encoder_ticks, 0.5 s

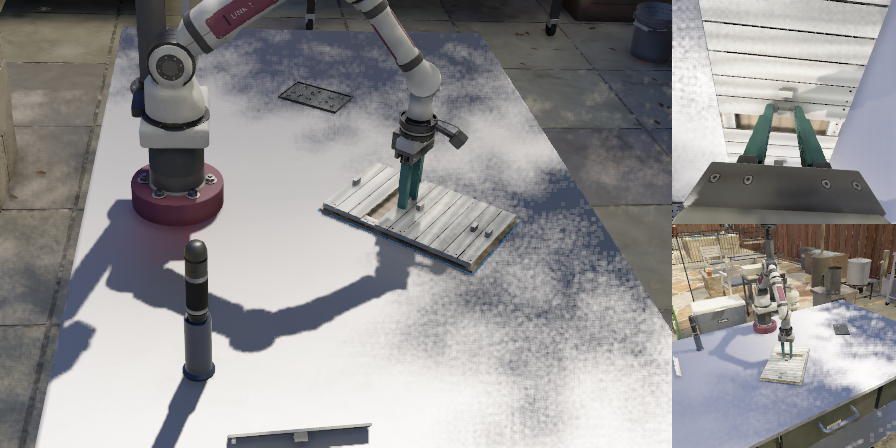R joints 6 46 96 -10 43 -158, 431 -43 32, 0 1 -100, -64 -77 -1, 30. Camera 69 -1439 925, 13 82 -56, 99 -12 7
2116,2568,3145,1929,2542,252,30

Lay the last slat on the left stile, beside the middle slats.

2141,2494,3150,1900,2635,247,30
